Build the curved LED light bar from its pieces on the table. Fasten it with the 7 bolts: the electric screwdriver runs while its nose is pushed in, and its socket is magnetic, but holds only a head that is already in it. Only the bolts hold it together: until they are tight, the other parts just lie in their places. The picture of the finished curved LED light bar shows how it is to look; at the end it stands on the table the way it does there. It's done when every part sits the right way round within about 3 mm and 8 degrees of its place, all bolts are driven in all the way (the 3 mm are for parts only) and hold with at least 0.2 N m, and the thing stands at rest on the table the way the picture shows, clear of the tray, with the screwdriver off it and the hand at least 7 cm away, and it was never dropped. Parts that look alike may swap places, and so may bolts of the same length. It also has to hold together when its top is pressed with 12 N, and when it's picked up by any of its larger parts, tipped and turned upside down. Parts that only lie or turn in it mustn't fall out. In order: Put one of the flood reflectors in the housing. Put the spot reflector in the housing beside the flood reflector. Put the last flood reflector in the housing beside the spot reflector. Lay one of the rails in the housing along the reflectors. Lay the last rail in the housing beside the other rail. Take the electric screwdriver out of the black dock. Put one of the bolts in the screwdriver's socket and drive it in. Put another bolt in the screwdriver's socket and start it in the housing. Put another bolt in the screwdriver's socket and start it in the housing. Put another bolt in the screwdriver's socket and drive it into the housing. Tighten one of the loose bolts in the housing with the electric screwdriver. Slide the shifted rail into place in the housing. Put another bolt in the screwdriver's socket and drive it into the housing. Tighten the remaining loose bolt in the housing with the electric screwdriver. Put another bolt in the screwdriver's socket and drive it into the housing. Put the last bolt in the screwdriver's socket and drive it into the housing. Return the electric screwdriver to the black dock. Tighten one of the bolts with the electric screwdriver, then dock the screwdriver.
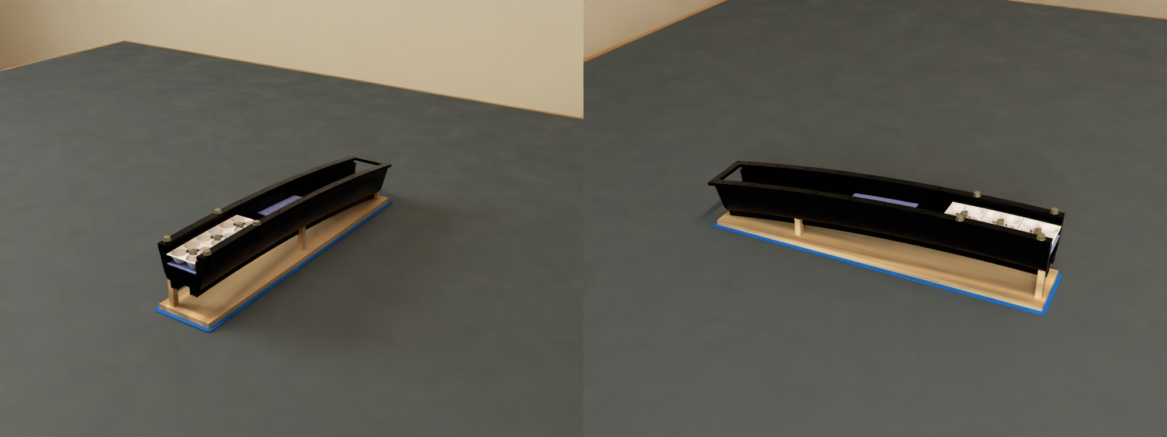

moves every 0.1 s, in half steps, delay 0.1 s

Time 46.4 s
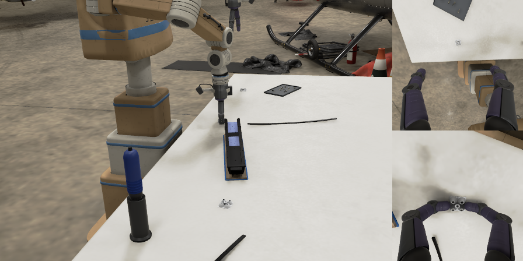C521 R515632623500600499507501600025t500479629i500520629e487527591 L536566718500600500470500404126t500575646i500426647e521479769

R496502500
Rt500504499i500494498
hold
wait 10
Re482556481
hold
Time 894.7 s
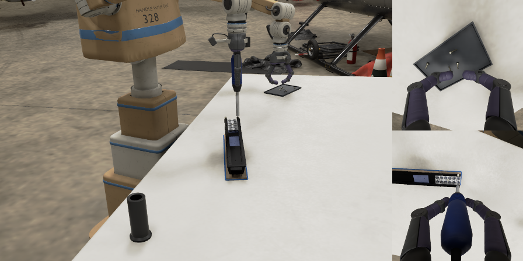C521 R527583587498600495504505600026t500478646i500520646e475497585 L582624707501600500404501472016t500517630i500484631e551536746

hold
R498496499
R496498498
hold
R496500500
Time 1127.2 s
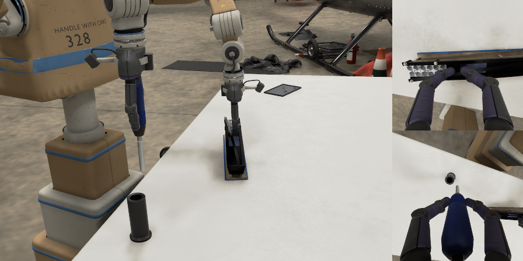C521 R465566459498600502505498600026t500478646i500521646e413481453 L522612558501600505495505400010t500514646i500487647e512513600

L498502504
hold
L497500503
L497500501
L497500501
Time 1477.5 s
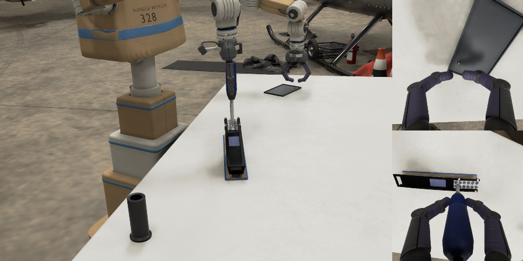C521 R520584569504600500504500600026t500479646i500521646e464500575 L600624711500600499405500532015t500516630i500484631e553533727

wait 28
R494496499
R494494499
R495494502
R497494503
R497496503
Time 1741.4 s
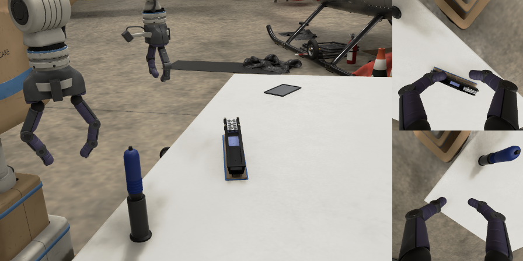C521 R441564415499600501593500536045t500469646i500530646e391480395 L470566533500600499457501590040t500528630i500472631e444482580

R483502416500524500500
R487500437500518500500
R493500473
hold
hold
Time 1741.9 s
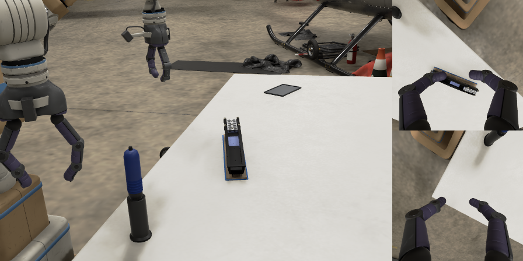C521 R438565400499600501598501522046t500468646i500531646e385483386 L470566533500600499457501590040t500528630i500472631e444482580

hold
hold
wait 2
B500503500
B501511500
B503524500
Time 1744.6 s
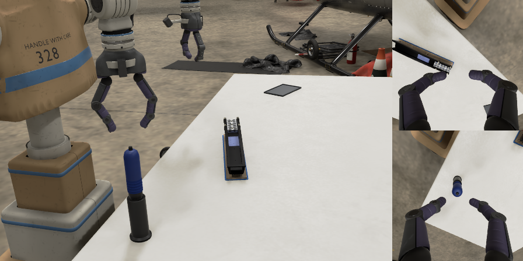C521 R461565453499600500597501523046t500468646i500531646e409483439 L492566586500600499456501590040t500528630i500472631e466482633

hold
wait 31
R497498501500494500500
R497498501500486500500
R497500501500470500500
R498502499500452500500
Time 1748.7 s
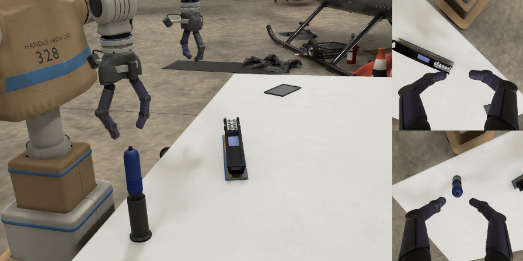C521 R461567453500600500561500579046t500468646i500531646e408482439 L492566586500600499456501590040t500528630i500472631e466482633

R499518502500442500500
R497526501500460500500
R497530501e511526490
R496522500
hold
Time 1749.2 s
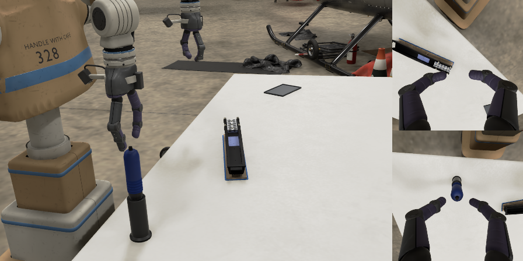C521 R461574453499600500528500596046t500468646i500531646e410486438 L492566586500600499456501590040t500528630i500472631e466482633

hold
hold
R499498502
hold
hold
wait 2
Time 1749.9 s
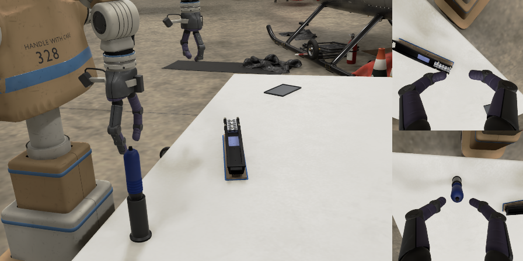C521 R461574453499600500529500596046t500468646i500531646e410486438 L492566586500600499456501590040t500528630i500472631e466482633

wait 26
R497512501
R498536499498498499500e517532492
R498554499
R497560501497500501500
R495560502
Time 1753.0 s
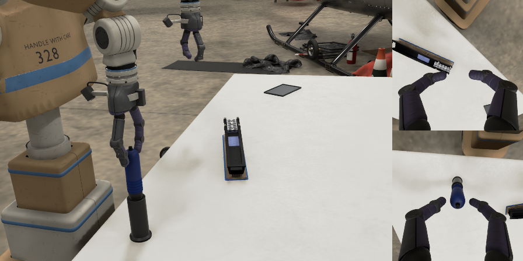C521 R461584452499600499528501596046t500468646i500531646e413493436 L492566586500600499456501590040t500528630i500472631e466482633

R495558502498500499500
R496556500e515552487
R496558500
R496544498
hold
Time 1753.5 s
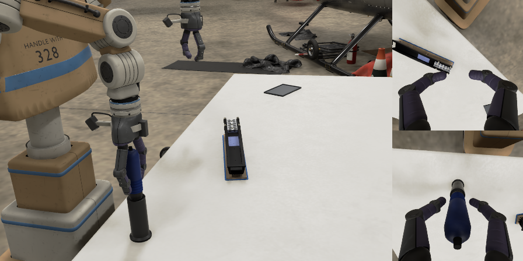C521 R461598452498600498528502596046t500468646i500531646e416502434 L492566586500600499456501590040t500528630i500472631e466482633

R499500502
hold
hold
R497498501
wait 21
Ri500499500
R499500502t500504500i500493499
R499502502t500509498i500486497
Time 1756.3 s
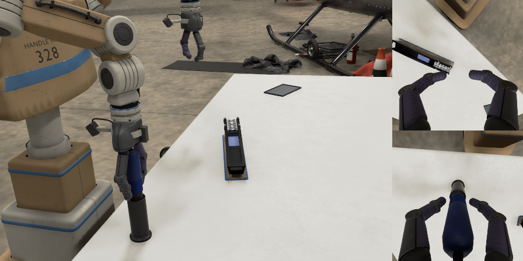C521 R461600452499600498528502596046t500469646i500531646e417504434 L492566586500600499456501590040t500528630i500472631e466482633

Rt500515496i500479494
R497502501t500512497i500484496
Rt500496502i500506502
R498502499i500508503
Rt500502500i500496500
Rt500511497i500483495
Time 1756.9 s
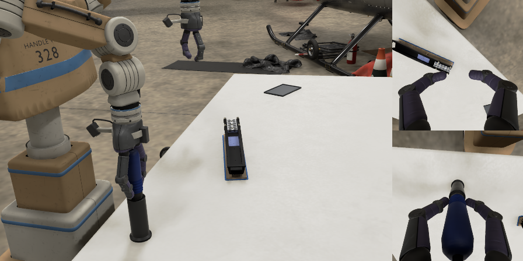C521 R461600452499600498528502596034t500474646i500525646e417504434 L492566586500600499456501590040t500528630i500472631e466482633

Rt500516495i500475491
R497498501i500480492
Rt500515495i500479492
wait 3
R497496501t500511497i500484495
Rt500507498i500489497
Rt500505499i500492498
Rt500503499i500494498
R498500499t500502499i500497499
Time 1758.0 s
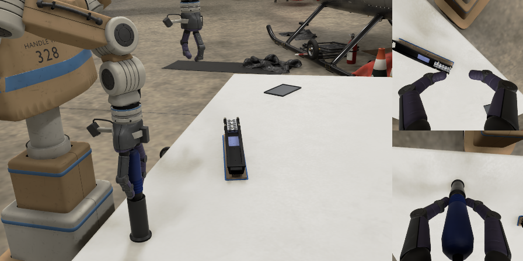C521 R461600452499600498528502596029t500477646i500522646e417504434 L492566586500600499456501590040t500528630i500472631e466482633

Rt500501500i500499500
Rt500498500i500502500
R498502499t500497500i500503500
hold
Rt500499500
Ri500499500
Rt500504499i500493498
Rt500510497i500485495
Rt500515495i500478492
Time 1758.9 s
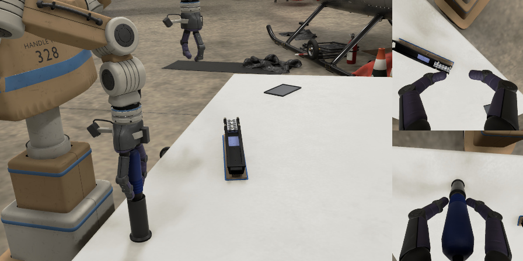C521 R461600452499600498528502596032t500475646i500523646e417504434 L492566586500600499456501590040t500528630i500472631e466482633

Rt500514496i500478492
Rt500513496
Rt500514496i500478492
Rt500514495
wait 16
R496496500
R496488500
R496472500i500477491
R496454500
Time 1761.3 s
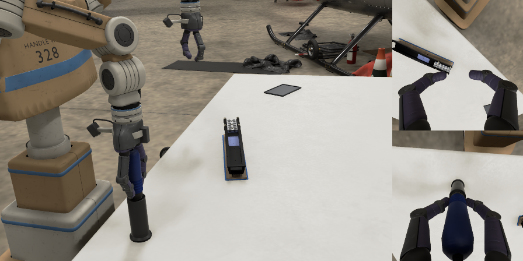C521 R461600452499600498528502596027t500478645i500521646e417504434 L493566586500600499456501590040t500528630i500472631e466482633

R495438502
R497430503
R498422504
R499420502
R497418501
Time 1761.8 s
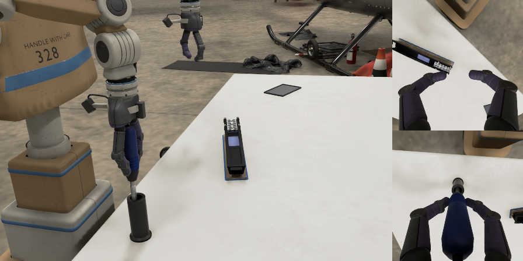C521 R461583452499600498528502596026t500478645i500521646e412494434 L492566586500600499456501590040t500528630i500472631e466482633

R497424501e492452523
R499438502
R499458502e499468522
R497480501
hold
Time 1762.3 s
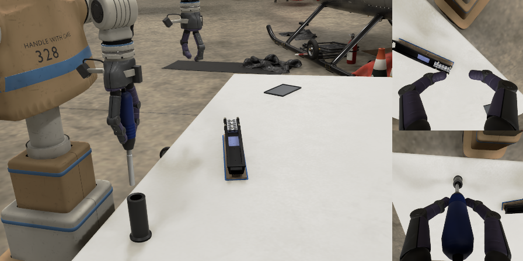C521 R461569452499600499528502596026t500478645i500521646e410486437 L492566586500600499456501590040t500528630i500472631e466482633

hold
hold
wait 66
R502494505
R517492525500494500500
R532490545502486501500
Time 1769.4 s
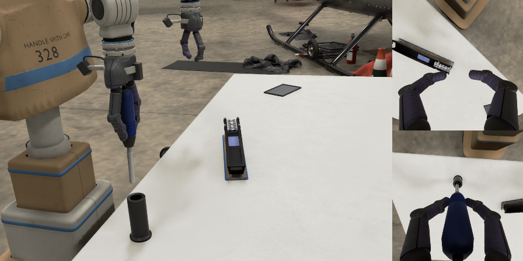C521 R462568454499600499527502596026t500478645i500520646e411485439 L492566586500600499456501590040t500528630i500472631e466482633

R539490559503482499500
R538490561501482498500
R536490560501482498500
R534490560501482498500
R535492558503484499500
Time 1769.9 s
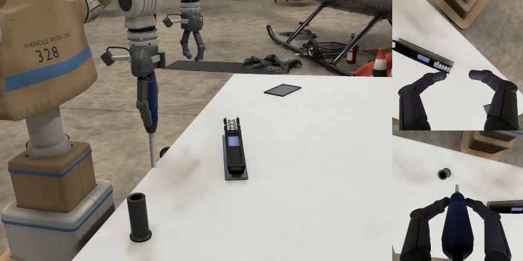C521 R473566469499600500511500599026t500478645i500520646e421484452 L493566586500600499456501590040t500528630i500472631e466482633

R536492551503484497500
R523494532
hold
R496496500
hold
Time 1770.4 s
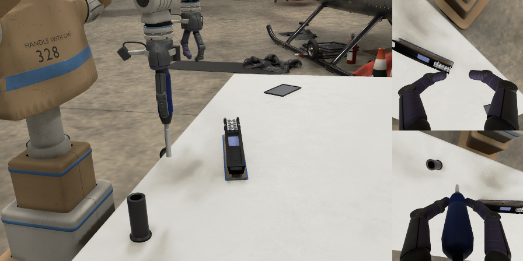C521 R478566476500600501504499600026t500478645i500520646e425485459 L493566587500600499456501590040t500528630i500472631e466482633

hold
hold
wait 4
B500501500
B501505500
B501513500
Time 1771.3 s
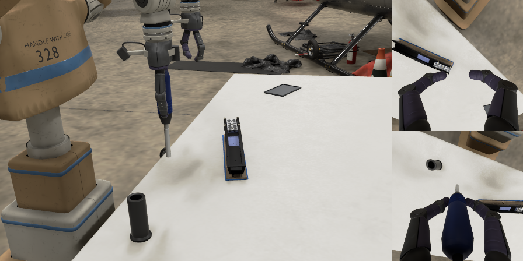C521 R478566477501600501504499600026t500478645i500520646e425485459 L493566587500600499456501590040t500528630i500472631e466482634

B502524500
B504533500
B505542500
B505549500
B506555499
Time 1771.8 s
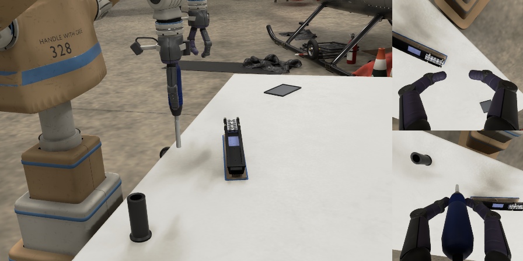C521 R484566491500600501504499600026t500478645i500520646e430485472 L499566601500600499456501590040t500528630i500472631e471482646

B507562499
B507568500
B507570500
B508573500
B508573500
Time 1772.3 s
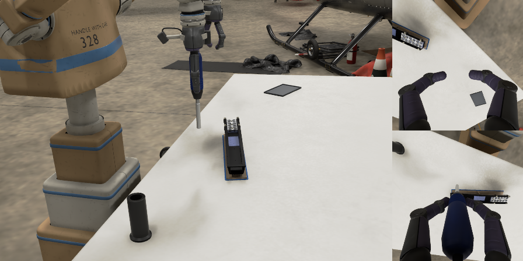C521 R498566526501600501504499600026t500478645i500520646e445485508 L513566636500600499456501590040t500528630i500472631e487482682

B508572500
B508570500
B507566500
B506561500
B506554500
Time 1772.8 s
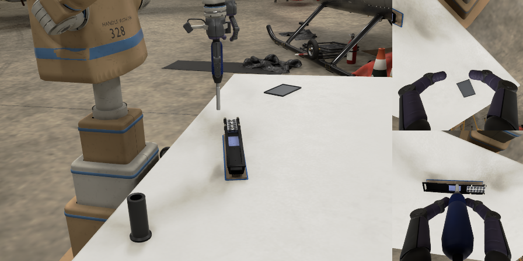C521 R511566556500600501504499600026t500478645i500520646e457485535 L526566666500600499456501590040t500528630i500472631e498482709

R495496496500500500500 B505548500
B504540500
B503531500
Ri500477490 B503522499
B502512500
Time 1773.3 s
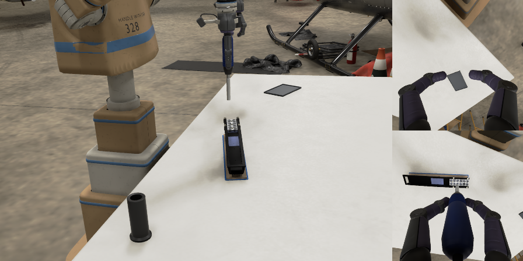C521 R520566575500600501504499600026t500478645i500520646e466485556 L534566685500600499457501590040t500528630i500472631e507482730

hold
hold
hold
hold
hold
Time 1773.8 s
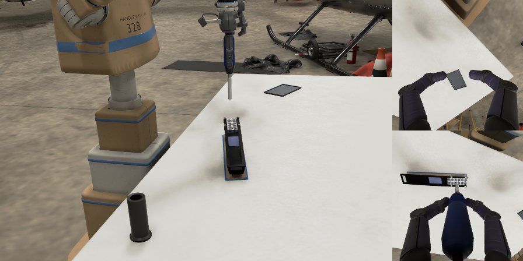C521 R520566577500600501504499600026t500478645i500520646e467485559 L535566687500600499456501590040t500528630i500472631e508482733

hold
hold
hold
hold
hold
hold
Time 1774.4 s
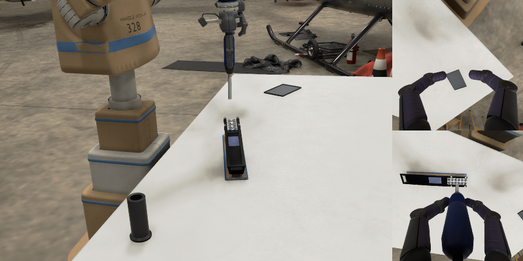C521 R520566577500600501504499600026t500478646i500520646e467485559 L535566687500600499456501590040t500528630i500472631e508482733

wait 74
Rt500514496
hold
hold
Rt500514495
hold
hold
hold
hold
hold
hold
hold
hold
hold
hold
hold
hold
hold
hold
hold
hold
hold
hold
hold
hold
hold
hold
hold
hold
R498504505
R499528522
R501548536
R502556538
R502554529
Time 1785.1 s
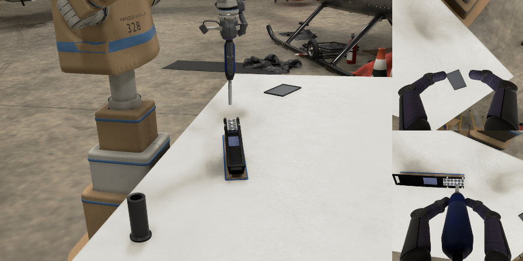C521 R521575582500600501504499600026t500478646i500520646e471490561 L535566687500600499456501590040t500528630i500472631e508482733

R499548517
R497536507
R496516500
hold
hold
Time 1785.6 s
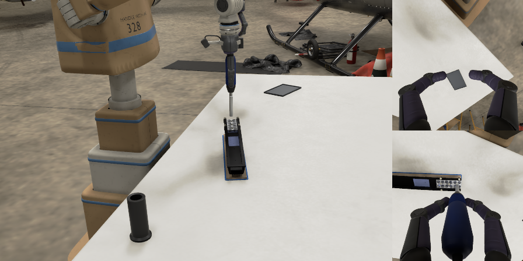C521 R521583585500600501504499600026t500478646i500520646e473495561 L535566687500600499457501590040t500528630i500472631e508482733

hold
hold
hold
hold
hold
hold
hold
hold
hold
hold
hold
hold
hold
hold
hold
hold
hold
hold
hold
hold
hold
hold
Ri500478491
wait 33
Rt500515494
hold
R497498501t500518492i500472487
R497502501t500525488i500463480
R496504500t500526488i500462479
R496506498t500527487i500461478
R498504499
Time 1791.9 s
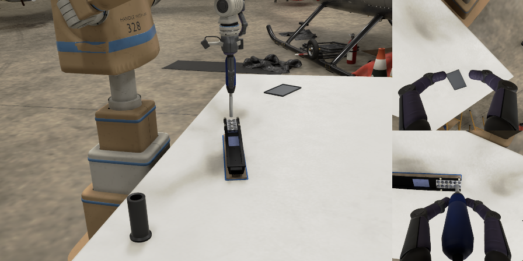C521 R521584585500600501504499600025t500478645i500520646e473496561 L535566687500600499457501590040t500528630i500472631e508482733

R498500499
hold
R496498498
hold
R496500498
